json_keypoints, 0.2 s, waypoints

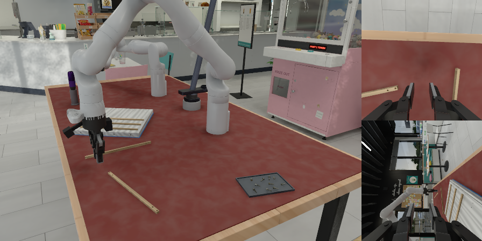R 498 -209 213, 43 90 0, 0 0 -100, 31. L 598 404 50, 0 -1 -100, 3 -100 1, 30. Camera 730 1251 489, -44 -82 -36, -88 47 0
{"right": {"points": [446.8, -317.9, 213.7, 497.9, -209.3, 238.7, 498.0, -209.5, 188.1]}, "left": {"points": [597.6, 404.2, 169.6, 598.4, 378.6, 49.7, 596.8, 428.5, 49.5]}}

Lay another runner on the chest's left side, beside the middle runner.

{"right": {"points": [447.1, -317.7, 214.5, 498.3, -209.0, 238.8, 497.7, -209.1, 188.2]}, "left": {"points": [597.4, 368.5, 166.8, 598.1, 342.9, 47.0, 596.5, 392.8, 46.7]}}
